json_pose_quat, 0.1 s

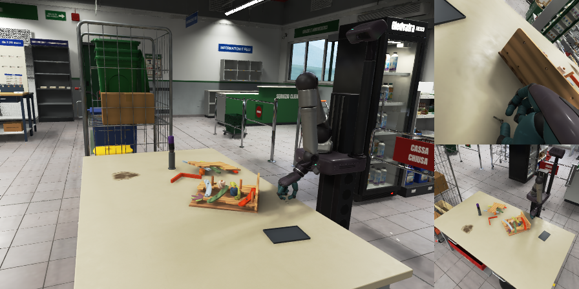R 362 157 10, 3 0 -100, 99 -15 3, 4, tips 18 33 106, 19 61 108, 6 43 74, -10 40 66, -21 39 60. Base. Camera 1198 1263 573, -38 -90 -22, -92 38 3
{"arm": {"position": [0.362, 0.157, 0.010], "rotation": [0.010, 0.757, 0.653, 0.010], "gripper": 0.004, "thumb": [0.018, 0.033, 0.106], "index": [0.019, 0.061, 0.108], "middle": [0.006, 0.043, 0.074], "ring": [-0.010, 0.040, 0.066], "little": [-0.021, 0.039, 0.060]}, "base": [0.000, 0.000, 0.000]}

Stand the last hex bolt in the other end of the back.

{"arm": {"position": [0.363, 0.161, 0.004], "rotation": [0.010, 0.768, 0.640, 0.009], "thumb": [0.018, 0.033, 0.107], "little": [-0.021, 0.039, 0.059]}}
